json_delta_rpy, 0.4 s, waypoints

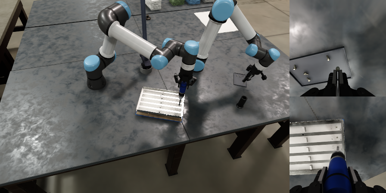R 457 121 227, 1 -1 -100, 49 87 -1, 38. L 356 695 58, -21 -20 -96, 69 -73 0, 2. Camera 1227 -321 1076, -65 16 -74, 24 97 0

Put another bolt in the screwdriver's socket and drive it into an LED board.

{"right": {"position": {"x": -0.3, "y": 0.0, "z": -4.0}, "rotation": {"roll": 0.2, "pitch": 0.3, "yaw": -0.6}, "grip": 0.00}, "left": {"rotation": {"roll": 0.0, "pitch": -0.1, "yaw": 0.0}, "grip": 0.00}}
